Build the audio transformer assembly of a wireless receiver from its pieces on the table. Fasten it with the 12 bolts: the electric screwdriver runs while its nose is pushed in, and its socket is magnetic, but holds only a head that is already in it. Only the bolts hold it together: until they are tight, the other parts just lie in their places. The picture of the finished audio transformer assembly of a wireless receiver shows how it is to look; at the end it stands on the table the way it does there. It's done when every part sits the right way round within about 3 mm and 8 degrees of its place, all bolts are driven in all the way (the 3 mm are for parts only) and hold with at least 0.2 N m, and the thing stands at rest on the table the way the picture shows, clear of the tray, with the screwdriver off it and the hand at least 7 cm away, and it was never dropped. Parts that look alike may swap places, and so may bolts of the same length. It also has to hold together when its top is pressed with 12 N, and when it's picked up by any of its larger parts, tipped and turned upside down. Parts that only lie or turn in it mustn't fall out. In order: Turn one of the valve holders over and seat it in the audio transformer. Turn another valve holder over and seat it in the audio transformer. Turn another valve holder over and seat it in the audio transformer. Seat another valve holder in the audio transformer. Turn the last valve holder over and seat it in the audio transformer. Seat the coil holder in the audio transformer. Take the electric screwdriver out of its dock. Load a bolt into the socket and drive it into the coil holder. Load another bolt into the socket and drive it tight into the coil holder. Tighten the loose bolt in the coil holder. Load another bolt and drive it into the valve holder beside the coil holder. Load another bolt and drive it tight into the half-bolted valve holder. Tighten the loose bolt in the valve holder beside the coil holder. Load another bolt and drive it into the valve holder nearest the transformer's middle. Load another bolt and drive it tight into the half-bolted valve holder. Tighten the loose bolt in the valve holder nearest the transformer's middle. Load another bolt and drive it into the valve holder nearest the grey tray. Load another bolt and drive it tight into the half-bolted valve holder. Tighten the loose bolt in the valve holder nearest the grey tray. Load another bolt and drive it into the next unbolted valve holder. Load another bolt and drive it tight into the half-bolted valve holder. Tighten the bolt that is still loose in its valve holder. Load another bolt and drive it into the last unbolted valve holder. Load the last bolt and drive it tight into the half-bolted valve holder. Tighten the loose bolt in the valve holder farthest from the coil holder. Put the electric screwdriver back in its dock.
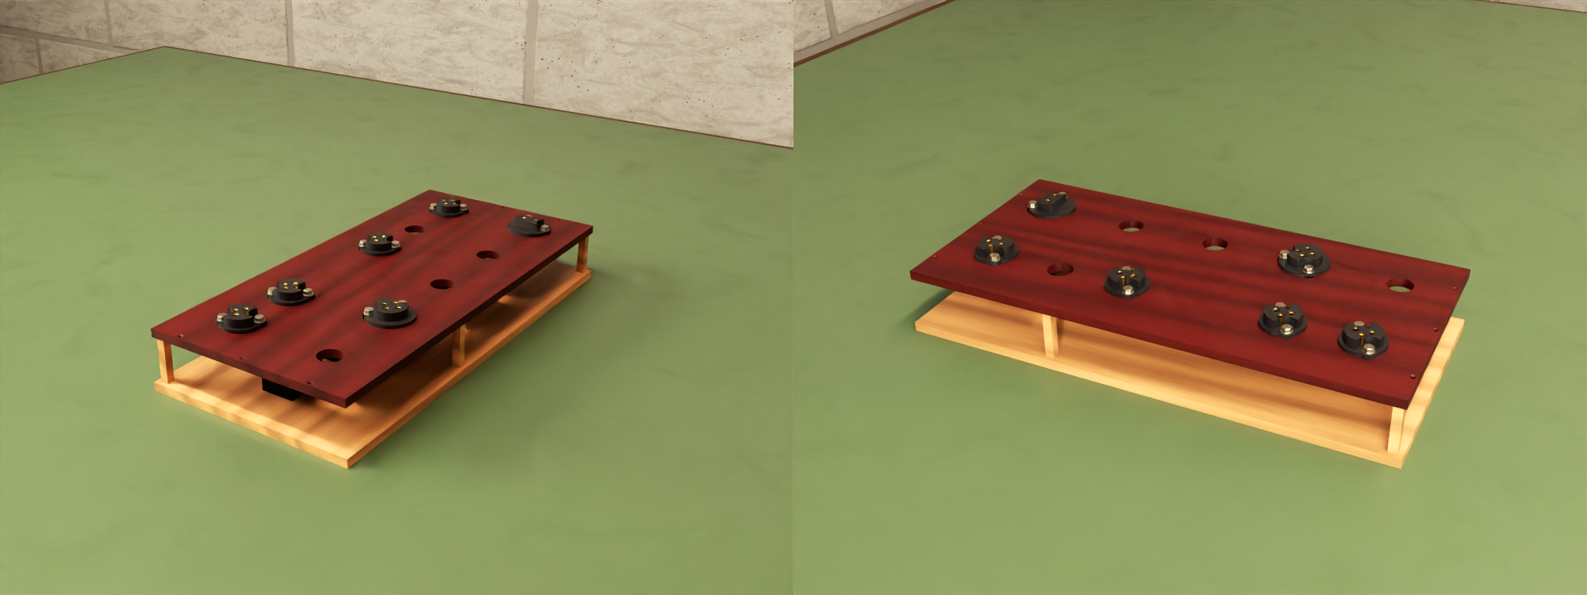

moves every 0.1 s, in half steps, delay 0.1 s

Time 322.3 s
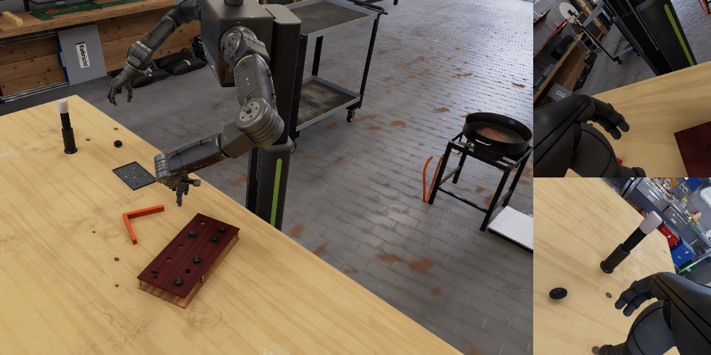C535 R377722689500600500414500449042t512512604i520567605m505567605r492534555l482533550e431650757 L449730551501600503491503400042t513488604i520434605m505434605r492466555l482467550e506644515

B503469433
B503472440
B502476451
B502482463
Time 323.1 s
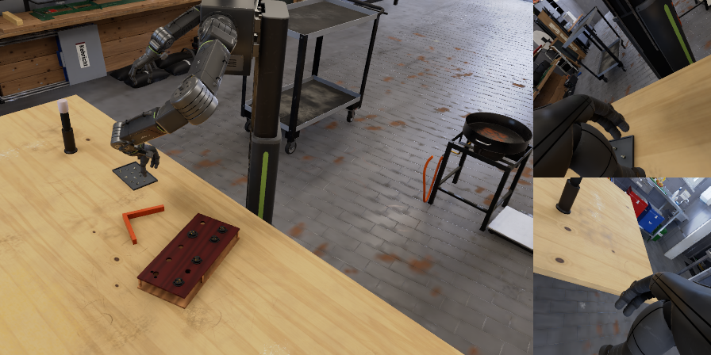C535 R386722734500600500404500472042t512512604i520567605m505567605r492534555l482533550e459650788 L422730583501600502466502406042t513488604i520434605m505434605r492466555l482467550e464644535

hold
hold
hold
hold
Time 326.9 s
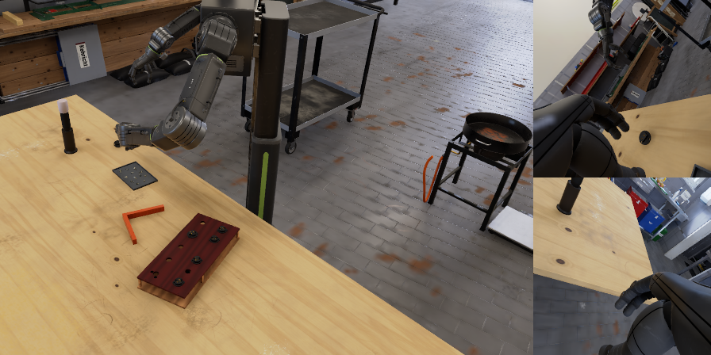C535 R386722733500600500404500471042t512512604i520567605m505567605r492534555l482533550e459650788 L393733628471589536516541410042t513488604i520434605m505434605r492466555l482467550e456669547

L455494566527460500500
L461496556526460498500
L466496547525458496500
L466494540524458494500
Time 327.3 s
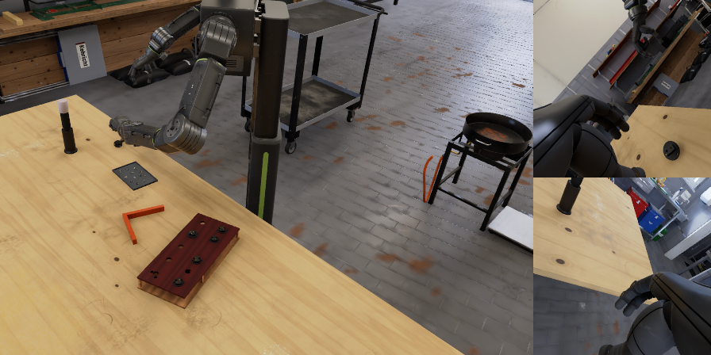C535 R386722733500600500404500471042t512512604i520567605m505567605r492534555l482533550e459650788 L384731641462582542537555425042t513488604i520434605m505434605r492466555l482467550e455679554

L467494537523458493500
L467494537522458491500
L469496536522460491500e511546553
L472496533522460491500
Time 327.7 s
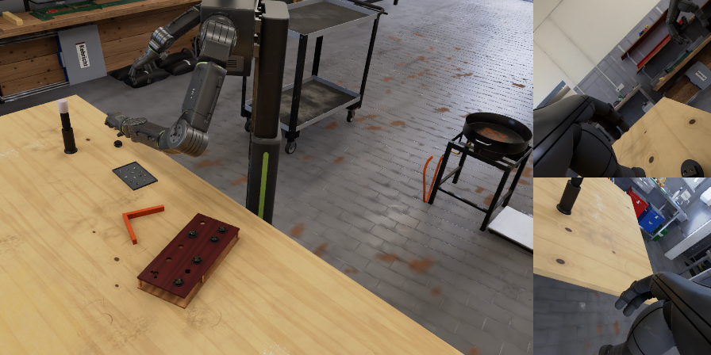C535 R386722733500600500404500471042t512512604i520567605m505567605r492534555l482533550e459650788 L378730647456579543556562445042t513488604i520434605m505434605r492466555l482467550e456686561

L478498527523460488500
L483502524521460485500
L488506520520460483500
L490510516519460481500
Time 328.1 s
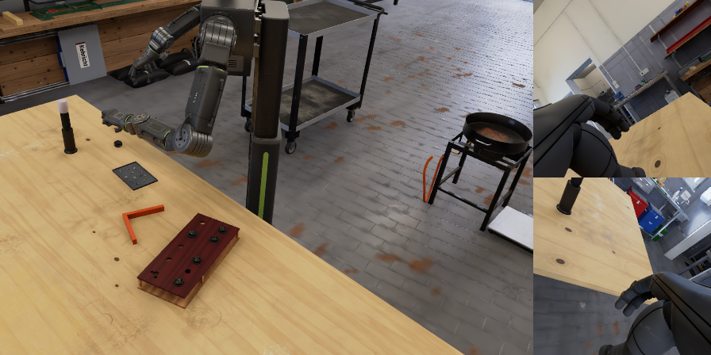C535 R386722733500600500404500471042t512512604i520567605m505567605r492534555l482533550e459650788 L374730652452577543569563464042t513488604i520434605m505434605r492466555l482467550e459693570

L491510514519460479500
L491510514519460479500
L494512514519462479500
L497514515517462480500
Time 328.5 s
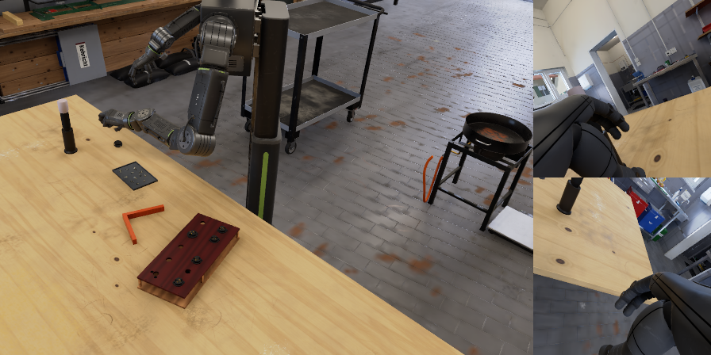C535 R386722733500600500404500471042t512512604i520567605m505567605r492534555l482533550e459650788 L372732655452578540583556492042t513488604i520434605m505434605r492466555l482467550e460698578

L503516514516462478500
L508518512517464476500
L514522511516464474500
L522524511515466472500
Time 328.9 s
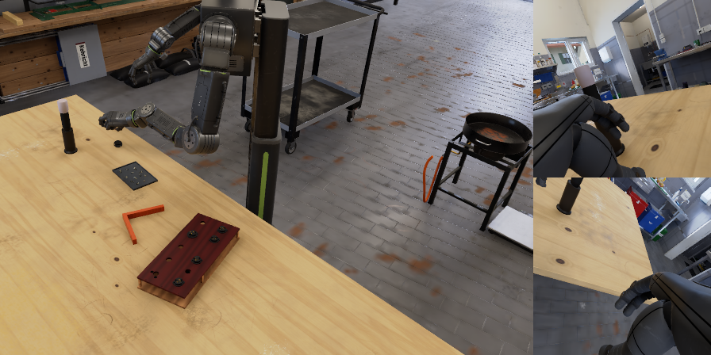C535 R386722733500600500404500471042t512512604i520567605m505567605r492534555l482533550e459650788 L372735657453580538588545513042t513488604i520434605m505434605r492466555l482467550e463702587

L526526511514466470500
L528526510514466470500
L526524511514466470500
L526524511514468470500
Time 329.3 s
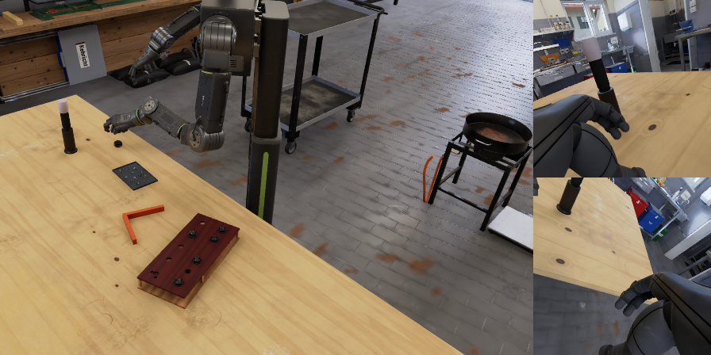C535 R386722733500600500404500471042t512512604i520567605m505567605r492534555l482533550e459650788 L376740659461584536589526537042t513488604i520434605m505434605r492466555l482467550e466704595

L523520510511472474500e518506552
L518516509510478479500
L513512504506484486500
hold
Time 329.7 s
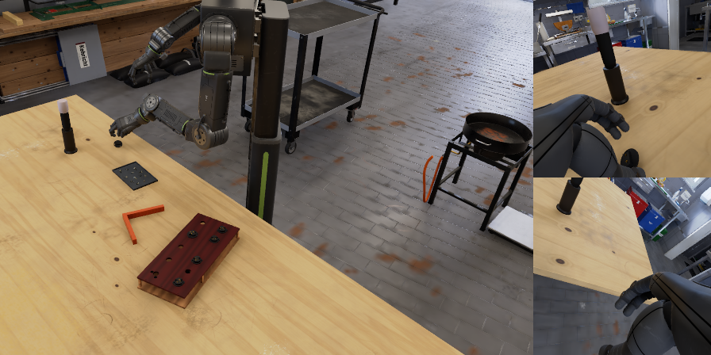C535 R386722733500600500404500471042t512512604i520567605m505567605r492534555l482533550e459650788 L380744661467587537585510552042t513488604i520434605m505434605r492466555l482467550e469705604

L504502500
hold
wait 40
L501500497500502500500
L495504496501512502500
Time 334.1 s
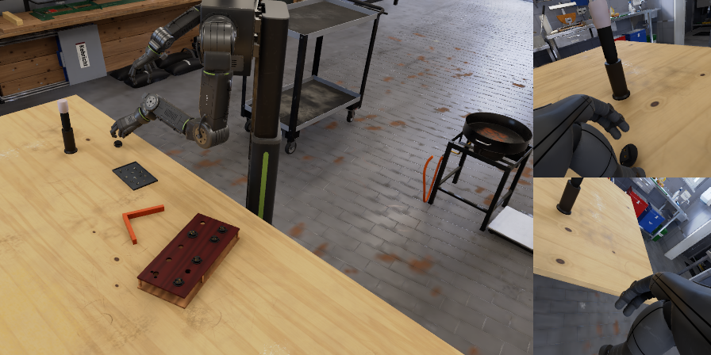C535 R386722733500600500404500471042t512512604i520567605m505567605r492534555l482533550e459650788 L380744661468588536584508554042t513488604i520434605m505434605r492466555l482467550e469705606

L492510493501522502500
L488518490501534502500
L486520489502542499500
L486518494503544501500e441480425
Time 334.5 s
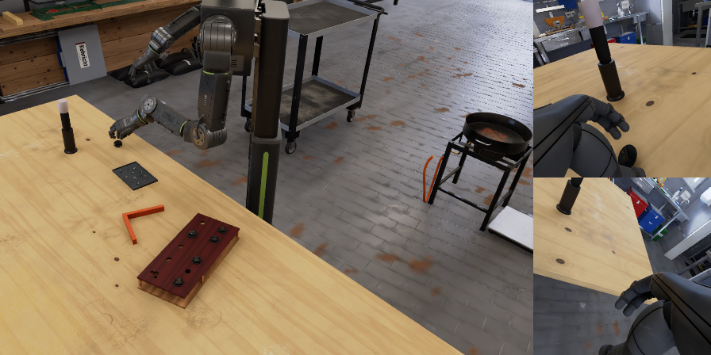C535 R386722733500600500404500471042t512512604i520567605m505567605r492534555l482533550e459650788 L379745661471587539588508547042t513488604i520434605m505434605r492466555l482467550e467705601

L487516493503538501500e391454397
L493518490501526502500e377442401
L496520484500514500500e394442424
L499516485
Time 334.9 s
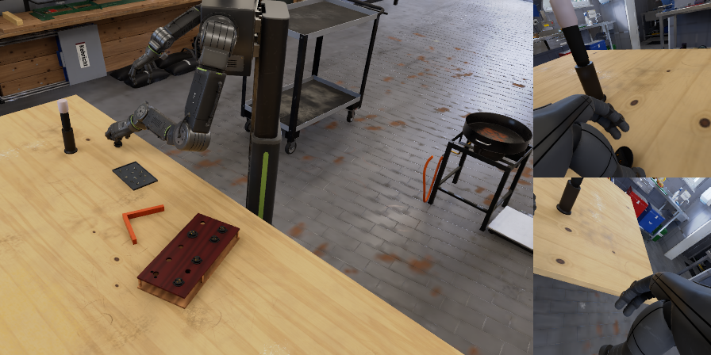C535 R386722733500600500404500471042t512512604i520567605m505567605r492534555l482533550e459650788 L377749661480587546597509524042t512488604i520433605m505433605r492466555l482467550e453699587

hold
hold
hold
L501500497
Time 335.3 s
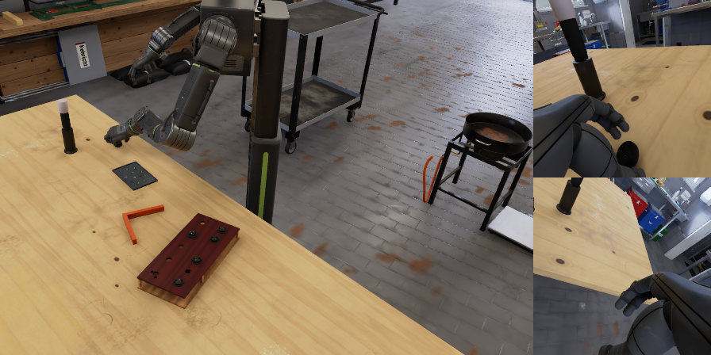C535 R386722733500600500404500471042t512512604i520567605m505567605r492534555l482533550e459650788 L377751659482587546597509522042t512488604i520433605m505433605r492466555l482467550e446695582

hold
hold
hold
hold
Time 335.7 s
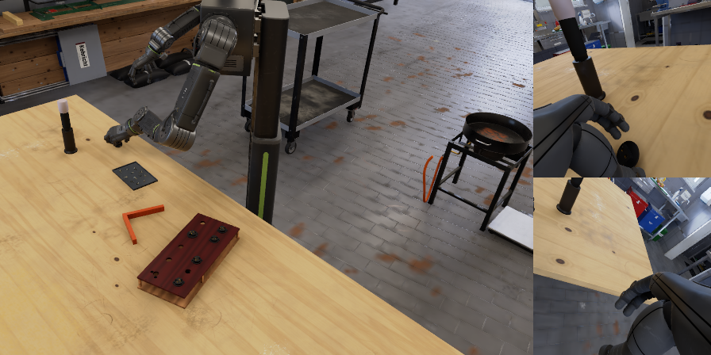C535 R386722733500600500404500471042t512512604i520567605m505567605r492534555l482533550e459650788 L377751659482587546597509522042t512488604i520433605m505433605r492466555l482467550e445695582

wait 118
Lt500497500i500502500m500502500
L502494499501502502500t500495500i500505500m500505500
L504488498t500495500
L503478496503506505500t500495500i500504500m500505500
L504472495504506507500t500496500i500504500m500505500
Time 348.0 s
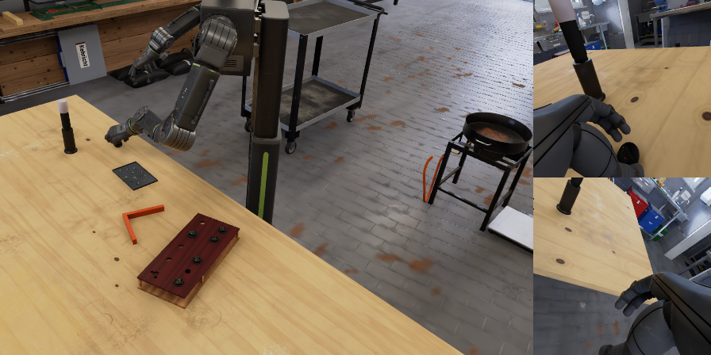C535 R386722733500600500404500471042t512512604i520567605m505567605r492534555l482533550e459650788 L377750659482587547597509521034t513484605i520438605m505438605r492466555l482467550e445695581

L503472496505506509500t500496500i500504500m500505500
L502478499504506507500t500496500i500504500m500505500
Lt500496500i500504500m500505500
L500492500t500496500i500504500m500505500
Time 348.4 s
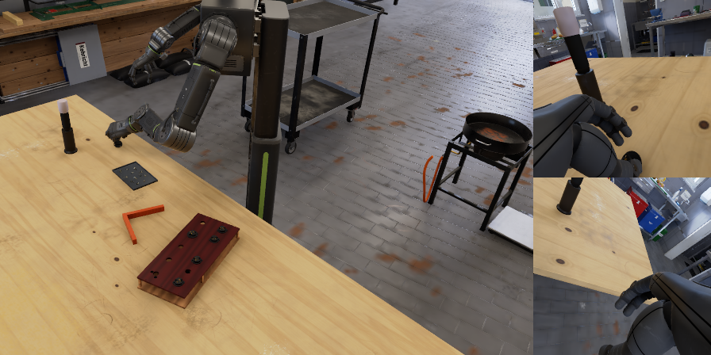C535 R386722733500600500404500471042t512512604i520567605m505567605r492534555l482533550e459650788 L377746659480585549598513518024t513479605i520442605m505444605r492466555l482467550e446694578

Lt500495500i500504500m500505500
Li500504500m500505500
Lt500495500i500504500m500505500
Lt500495500i500504500m500505500
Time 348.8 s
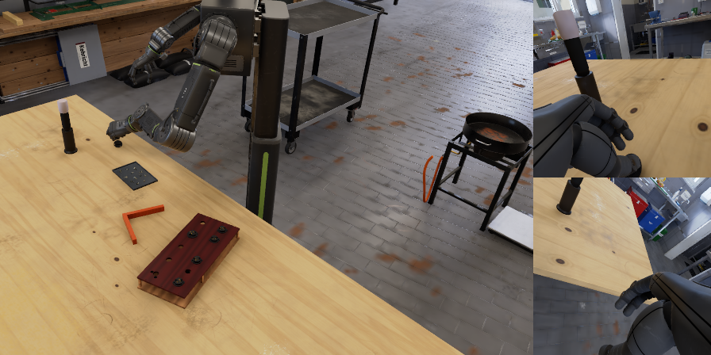C535 R386722733500600500404500471042t512512604i520567605m505567605r492534555l482533550e459650788 L377745659480585549598513517013t513474605i520447605m505450605r492466555l482467550e446693578

Lt500495500i500504500m500505500
Lt500495500i500505500m500505500
Lt500495500i500505500m500504500
Lt500495500i500505500
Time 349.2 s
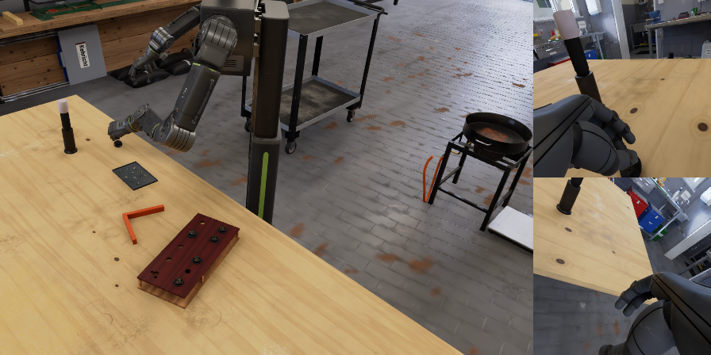C535 R386722733500600500404500471042t512512604i520567605m505567605r492534555l482533550e459650788 L377745659480585549598513517002t513469605i520453605m505456606r492466555l482467550e446693578

Lt500495500i500505500
L505494509505504502500t500495498i499502499m500503498
L506488521511512503500t500493498i499503499m500504498r500500498l500500498
L510478537519520506500
